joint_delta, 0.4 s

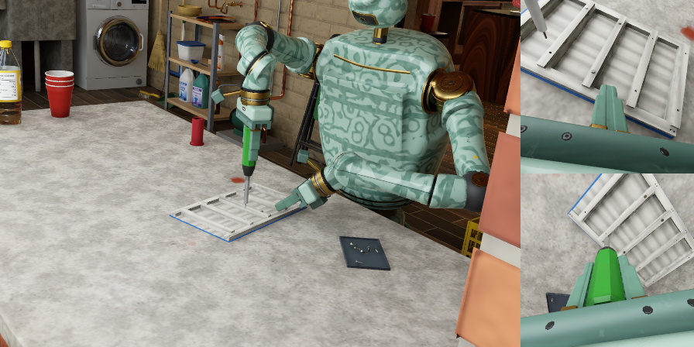R joints 123 -4 -112 52 -93 102 -136, 608 14 946, -1 0 -100, -42 -91 0, 31. L joints 62 43 -68 114 -128 51 -22, 504 36 795, 27 -72 -64, -94 -35 0, 0. Torso joints 206. Base. Camera 1642 1023 1415, -69 -64 -34, -70 70 9

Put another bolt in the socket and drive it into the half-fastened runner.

R481498497496494480514490 L499501500501500499499500 B500500500
